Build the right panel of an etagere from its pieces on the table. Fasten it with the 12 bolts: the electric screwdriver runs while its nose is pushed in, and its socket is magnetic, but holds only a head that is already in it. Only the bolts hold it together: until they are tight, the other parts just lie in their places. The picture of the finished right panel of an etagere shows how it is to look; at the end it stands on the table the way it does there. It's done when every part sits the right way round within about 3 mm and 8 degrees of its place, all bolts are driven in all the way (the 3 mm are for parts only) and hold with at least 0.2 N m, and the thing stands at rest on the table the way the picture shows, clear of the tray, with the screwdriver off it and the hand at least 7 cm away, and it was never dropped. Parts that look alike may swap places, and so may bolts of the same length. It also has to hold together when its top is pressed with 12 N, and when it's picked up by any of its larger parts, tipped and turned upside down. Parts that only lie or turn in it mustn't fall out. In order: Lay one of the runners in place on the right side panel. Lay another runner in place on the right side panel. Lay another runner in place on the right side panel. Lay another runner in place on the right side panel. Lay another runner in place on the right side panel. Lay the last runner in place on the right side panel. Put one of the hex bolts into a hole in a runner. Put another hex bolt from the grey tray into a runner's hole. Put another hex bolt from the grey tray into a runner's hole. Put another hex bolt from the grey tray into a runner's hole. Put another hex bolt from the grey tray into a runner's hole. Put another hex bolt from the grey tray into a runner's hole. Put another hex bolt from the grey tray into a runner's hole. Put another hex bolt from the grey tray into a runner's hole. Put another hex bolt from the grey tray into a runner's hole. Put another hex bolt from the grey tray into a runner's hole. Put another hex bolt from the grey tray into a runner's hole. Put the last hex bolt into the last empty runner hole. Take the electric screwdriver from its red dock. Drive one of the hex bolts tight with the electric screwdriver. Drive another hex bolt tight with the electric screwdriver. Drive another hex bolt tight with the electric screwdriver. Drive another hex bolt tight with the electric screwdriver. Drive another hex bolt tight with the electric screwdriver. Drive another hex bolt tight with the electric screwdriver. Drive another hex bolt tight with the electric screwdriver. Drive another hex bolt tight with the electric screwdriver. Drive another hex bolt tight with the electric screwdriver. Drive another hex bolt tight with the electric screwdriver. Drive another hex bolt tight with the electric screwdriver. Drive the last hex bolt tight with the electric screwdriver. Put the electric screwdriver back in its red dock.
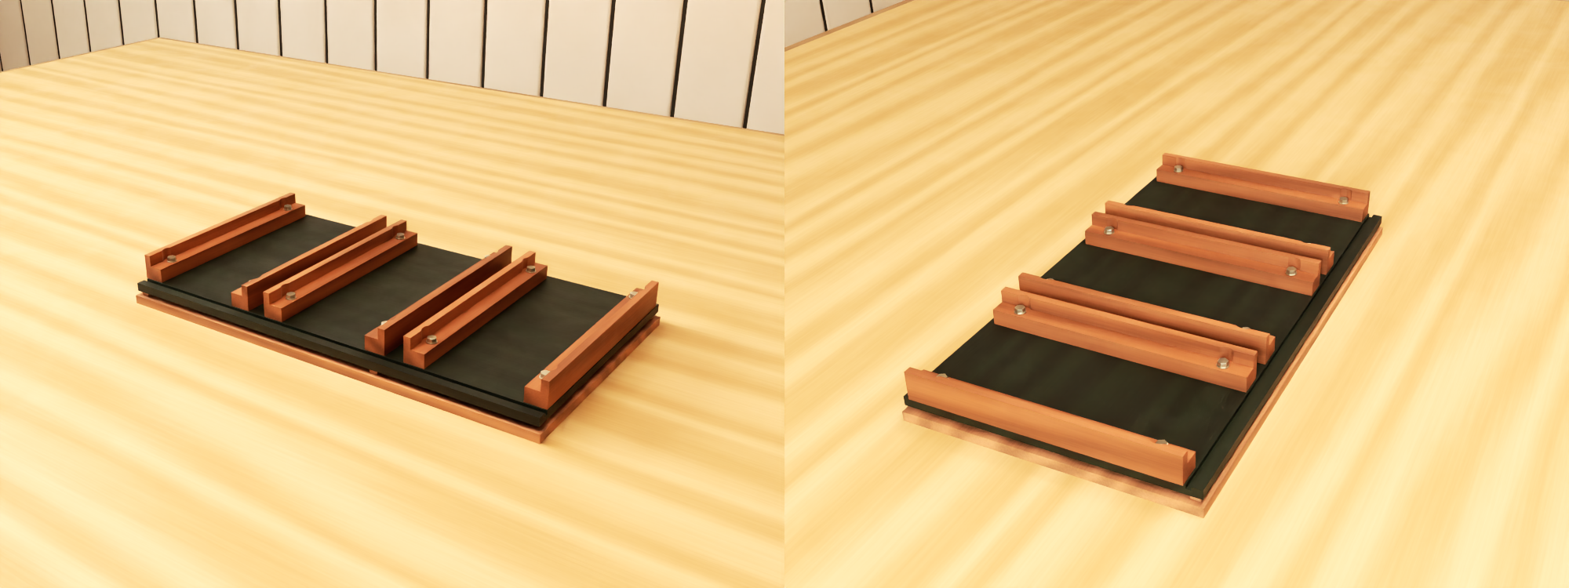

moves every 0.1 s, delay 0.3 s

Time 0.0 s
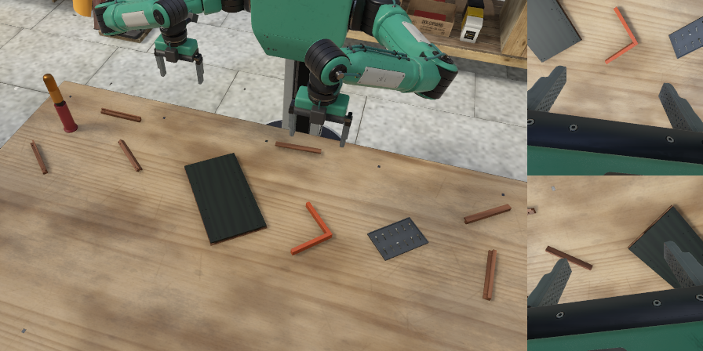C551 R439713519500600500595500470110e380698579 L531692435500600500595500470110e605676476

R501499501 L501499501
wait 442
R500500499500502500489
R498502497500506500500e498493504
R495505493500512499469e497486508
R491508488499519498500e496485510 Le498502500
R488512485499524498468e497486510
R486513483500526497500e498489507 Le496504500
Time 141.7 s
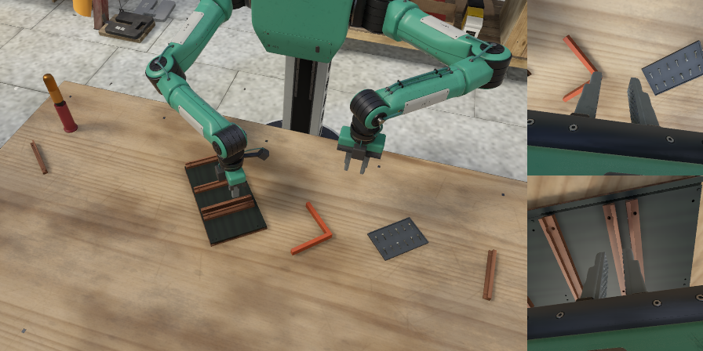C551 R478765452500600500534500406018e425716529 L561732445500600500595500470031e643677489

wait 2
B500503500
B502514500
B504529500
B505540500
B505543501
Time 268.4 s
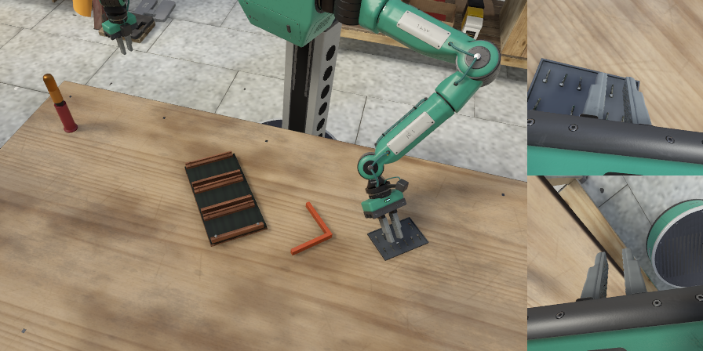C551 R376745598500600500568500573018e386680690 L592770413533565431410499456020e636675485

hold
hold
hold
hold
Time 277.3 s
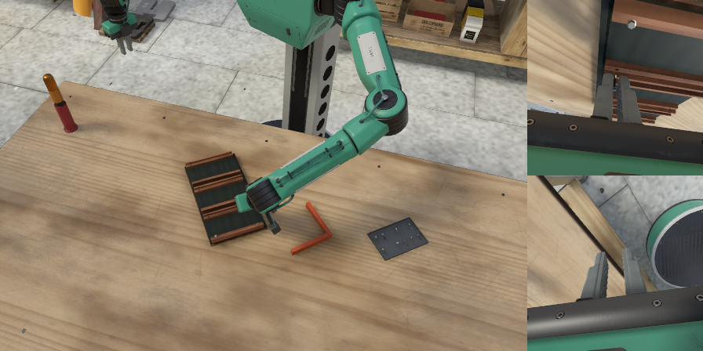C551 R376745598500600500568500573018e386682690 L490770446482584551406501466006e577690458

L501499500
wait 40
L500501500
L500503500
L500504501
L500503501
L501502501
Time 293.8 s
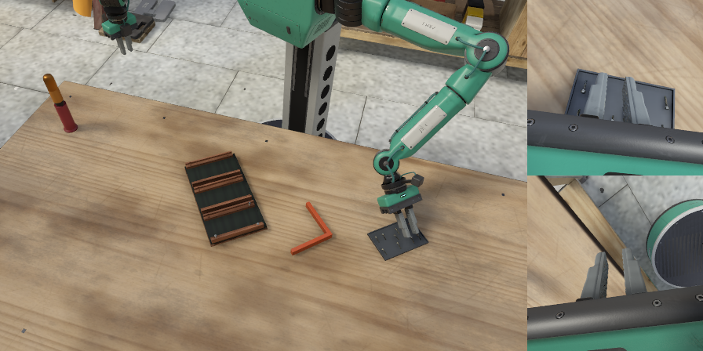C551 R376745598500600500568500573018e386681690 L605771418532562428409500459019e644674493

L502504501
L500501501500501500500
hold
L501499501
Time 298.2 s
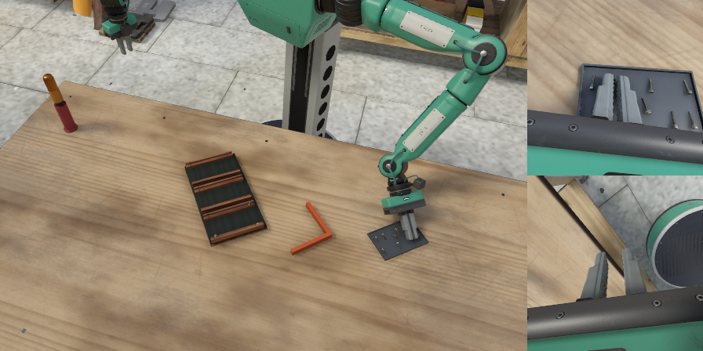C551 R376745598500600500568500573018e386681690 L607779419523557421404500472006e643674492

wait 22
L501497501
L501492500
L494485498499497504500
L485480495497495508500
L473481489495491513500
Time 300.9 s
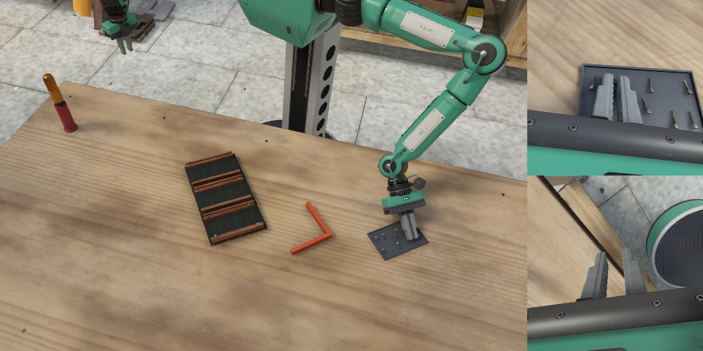C551 R376745598500600500568500573018e386681690 L607779419523557421404500472006e643674493

L462485485493487518500
L455488482492486521500
L452488481491485523500
L453490484492485523500
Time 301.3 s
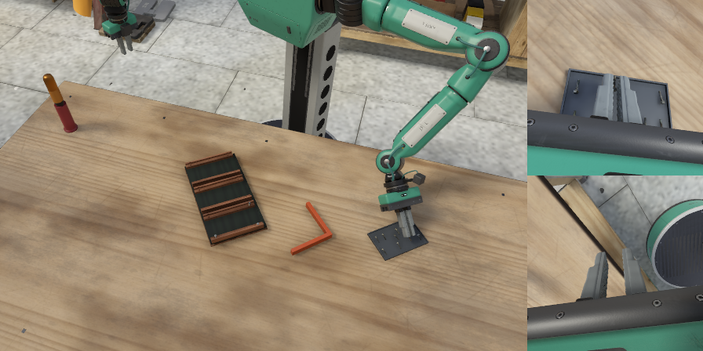C551 R376745598500600500568500573018e386681690 L601772416523557421407488465006e644674493

L452491486493485524500e470508473
L452493489493485524500
L451494492494484523500
L451496496495484523500
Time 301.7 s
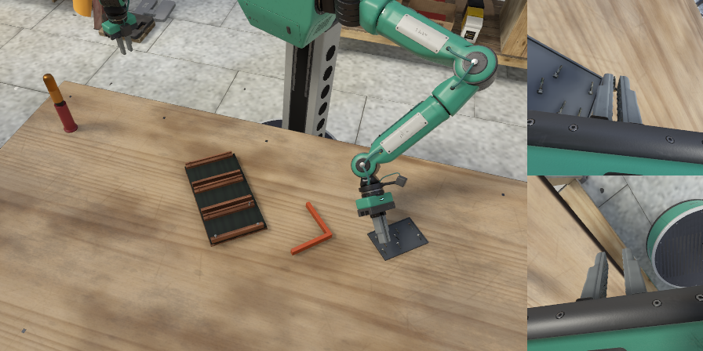C551 R376745598500600500568500573018e386681690 L580767409522555419427454449006e634678483

L451496496495484524500
L453497498495484524500
L452497501495484524500
L451497504496483524500e464511484
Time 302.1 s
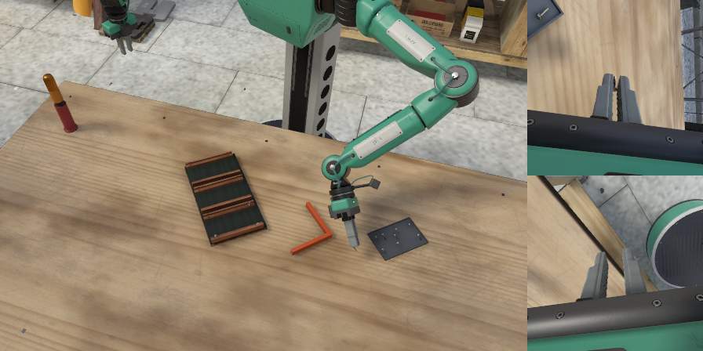C551 R376745598500600500568500573018e386681690 L559765405522555420462429441006e620682472

L451497507497483524500
L451496508498483524500
L453497509498482524500
L453497510499481523500
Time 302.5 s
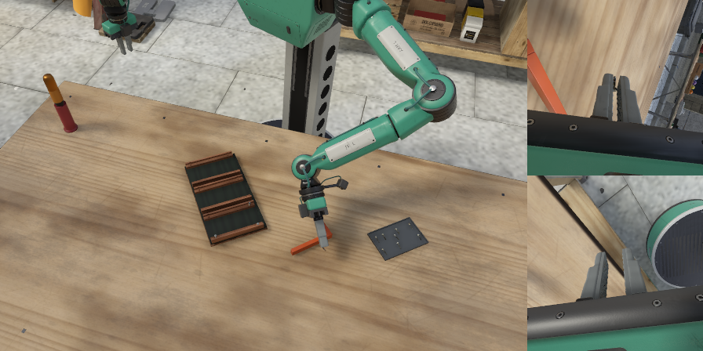C551 R376745598500600500568500573018e386681690 L538764405521558421505419442006e606687466

L452498513499482523500e462513493
L452497516500482522500
L454497520501481522500
L455498523502480522500
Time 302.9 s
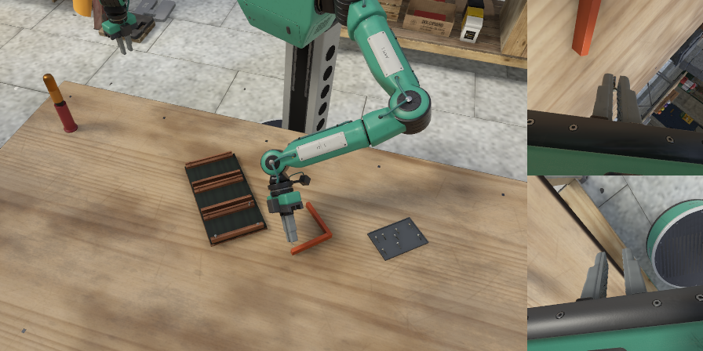C551 R376745598500600500568500573018e386681690 L516763409521563426548427451006e591694462

L456497524502480521500e462515501
L456497525502479520500
L457498527503479519500
L457501530504479518500e460516507
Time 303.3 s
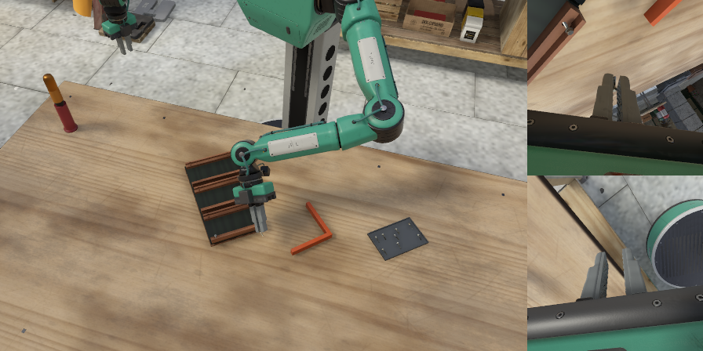C551 R376745598500600500568500573018e386681690 L496762417520571432581449470006e575700460

L457504532504479517500
L460506532505479516500
L463506532505479515500
L469507527505482512500e469514513
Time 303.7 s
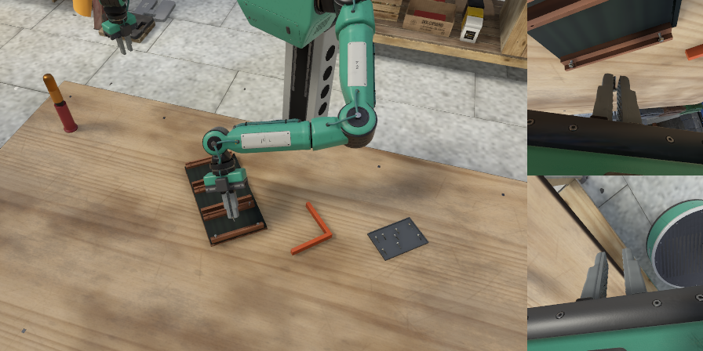C551 R376745598500600500568500573018e386681690 L479762427518578441596473494006e559707463

L477510521503486509500
L487511513502492506500
L495511506501497503500
L500507501
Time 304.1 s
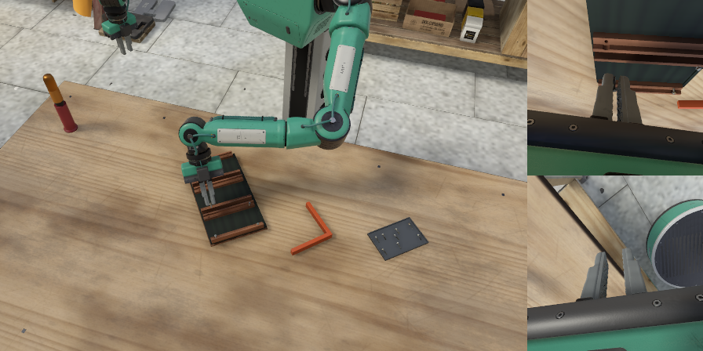C551 R376745598500600500568500573018e386681690 L461765441517586452597494524006e544714468

hold
hold
hold
hold
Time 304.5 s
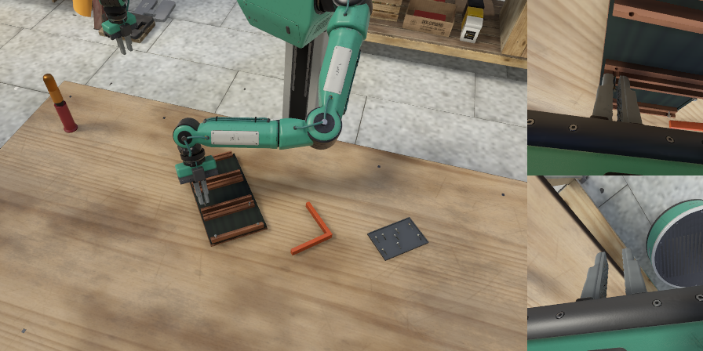C551 R376745598500600500568500573018e386680690 L456770445516589457594500534006e541718471

hold
hold
hold
hold
hold
hold
hold
hold
L501500500
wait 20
L502500500
L502502500
L502504501
L501503501
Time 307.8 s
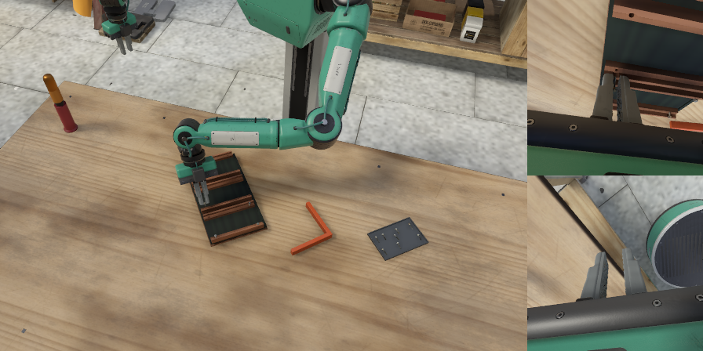C551 R376745598500600500568500573018e386680690 L456770445516589456594500534006e541718471

L501502500
L501502500
L502503500
L501502500
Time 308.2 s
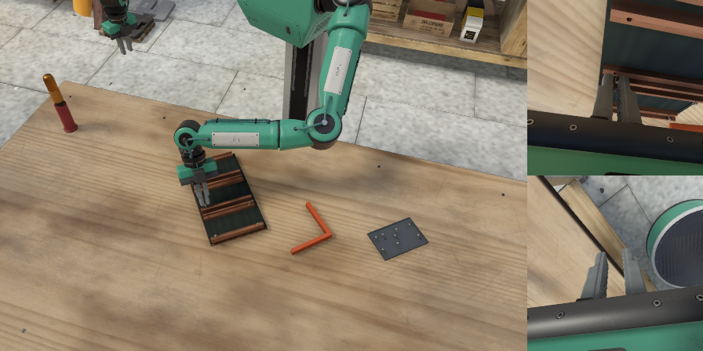C551 R376745598500600500568500573018e386680690 L456772445516589457594500534006e541719471

L501502500
L501502500
L502502500
L502503500
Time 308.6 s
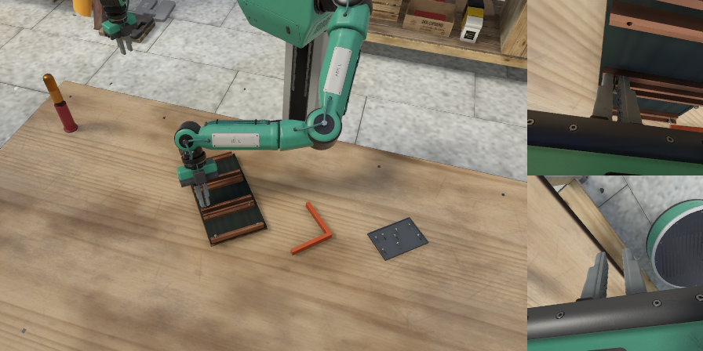C551 R376745598500600500568500573018e386680690 L456773445516589457594500534006e541719471

L502503500
hold
hold
hold
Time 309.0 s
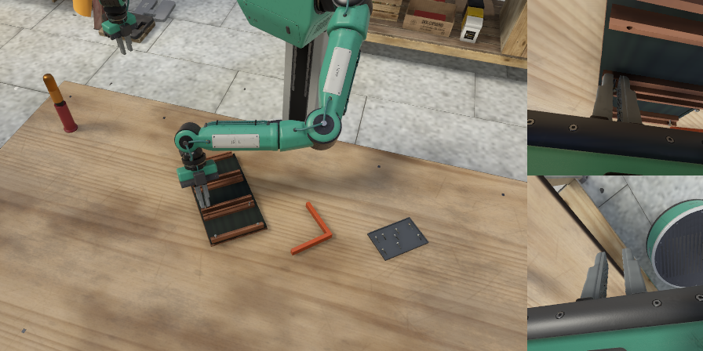C551 R376745598500600500568500573018e386680690 L456774445516589456594500534006e541720472

hold
hold
hold
hold
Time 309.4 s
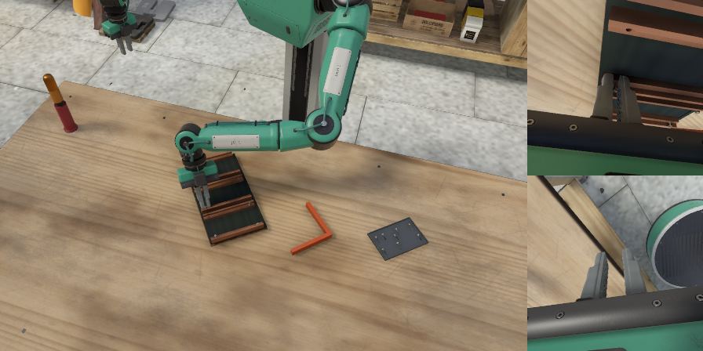C551 R376745598500600500568500573018e386680690 L456775445516589456594500534006e541720472

hold
hold
hold
hold
hold
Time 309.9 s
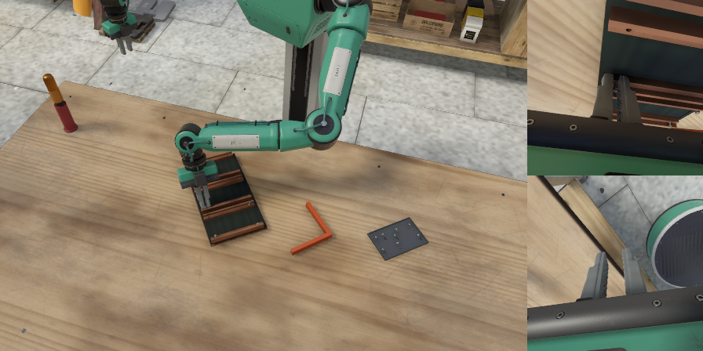C551 R376745598500600500568500573018e386680690 L456775445516589456594500534006e541720472

hold
hold
hold
hold
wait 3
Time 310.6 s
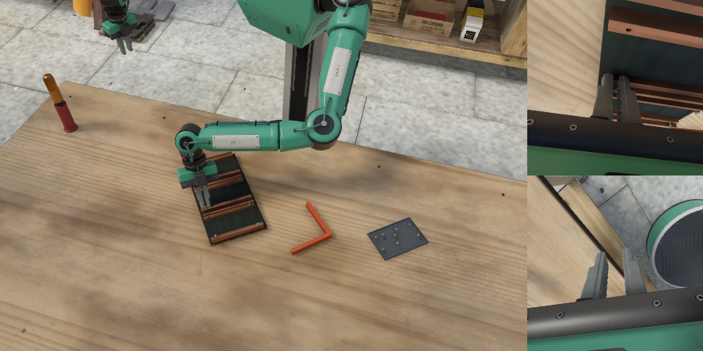C551 R376745598500600500568500573018e386680690 L456775445516589456594500534006e541720472

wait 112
L501499500500500500515
L501499500500500500507
hold
L501497501500500500496
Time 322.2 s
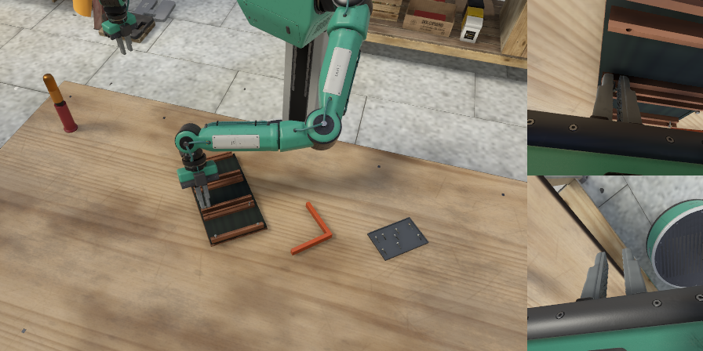C551 R376745598500600500568500573018e386680690 L456775445516589456594500534007e541720472

L501493501
L504487499500501500500
L510481498501503498500e507489492
L520480494502507496500
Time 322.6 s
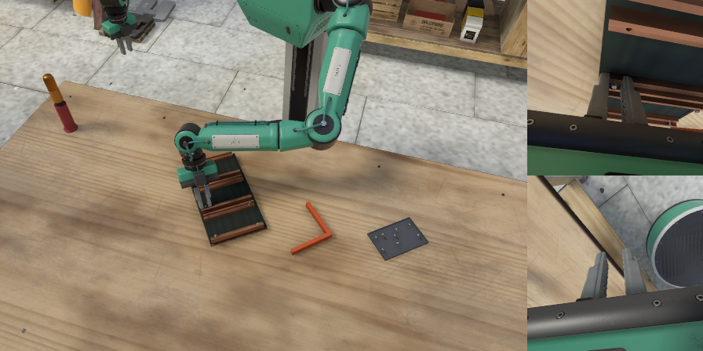C551 R376745598500600500568500573018e386680690 L456774446516589457594500534016e541720472

L531483489503512493500
L541487486504516491500
L546490486504518490504
L549493486505519490500e543483489
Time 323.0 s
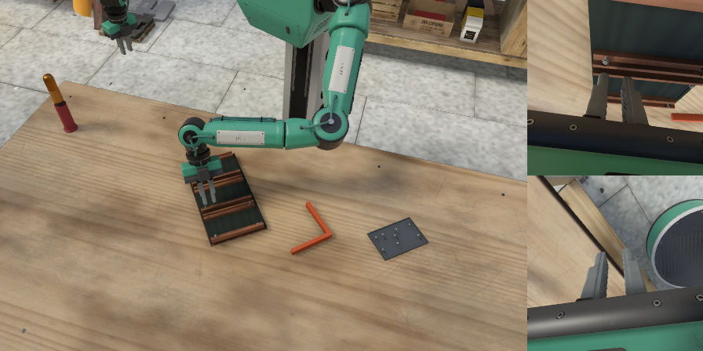C551 R376745598500600500568500573018e386681690 L462767444516589457596495526016e545716469

L550493486505519490500
L551495487504519489500
L551497489503519489500
L551499491503519488500
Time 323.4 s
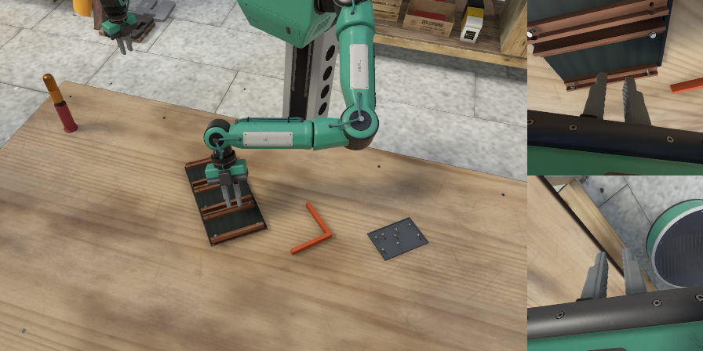C551 R376745598500600500568500573018e386681690 L481763437518589458598480498020e562710463

L551501492503519488500e540483502
L550501492503519488500
L551500491503520488500
L551500493503520487500
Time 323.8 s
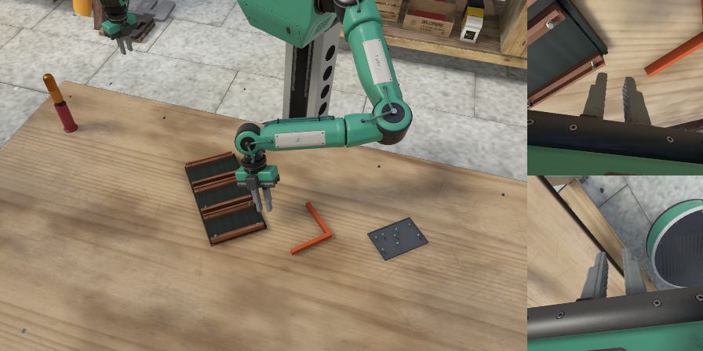C551 R376745598500600500568500573018e386681690 L503762433520588456588465469020e582703462

L551500495503521485500
L551500495503522484500
L551499494503522484500
L549499494503522484500
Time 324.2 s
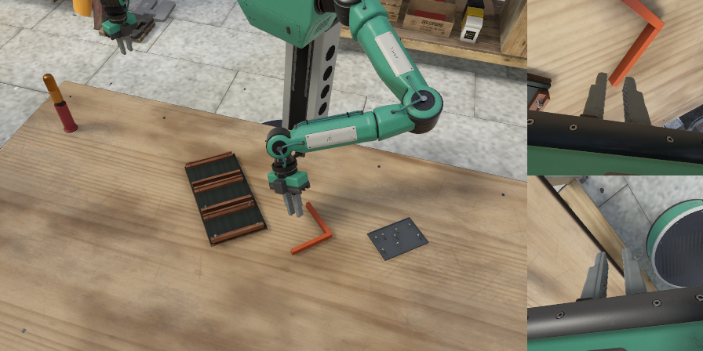C551 R376745598500600500568500573018e386681690 L525763429523586454566451443020e601696465

L547499495503523484500
L543500495503523484500
L540500497503522483500
L536500498503522482500
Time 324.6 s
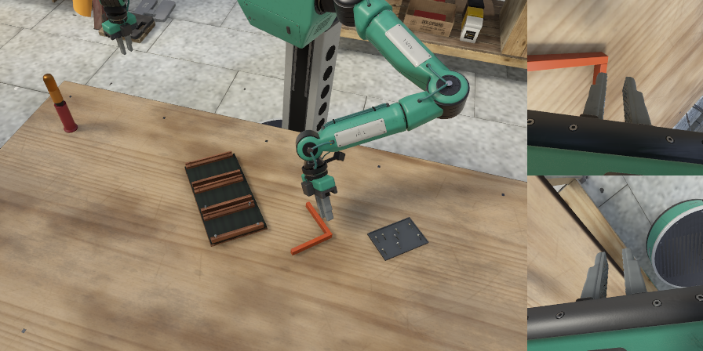C551 R376745598500600500568500573018e386681690 L547763426527582449530443424020e617689471

L534500498503522482500
L533500498503522483500
L533500498503522482500
L529501499503522482500
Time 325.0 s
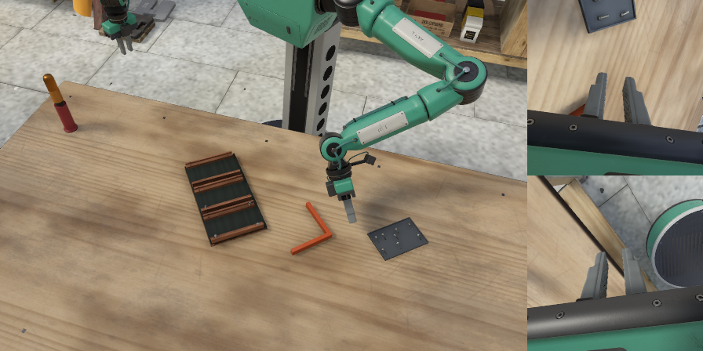C551 R376745598500600500568500573018e386681690 L563763425529577443488444418020e628683478

L524503499503522482500
L519504499503521482500
L516504499503521482500
L515505499504521482500
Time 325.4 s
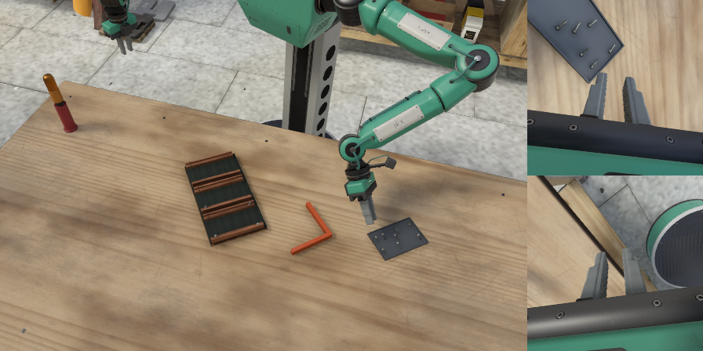C551 R376745598500600500568500573018e386681690 L577764423529572437448457427020e636678485

L514506499504521481500
L513507499503519482500
L511508500502516485500
L508509500501512489500
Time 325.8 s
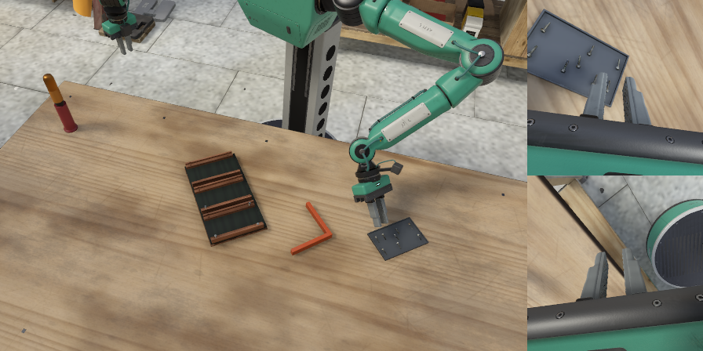C551 R376745598500600500568500573018e386681690 L583766423527568432418479447020e639676488

L505510501501507493500
L503507501
L501503501
hold
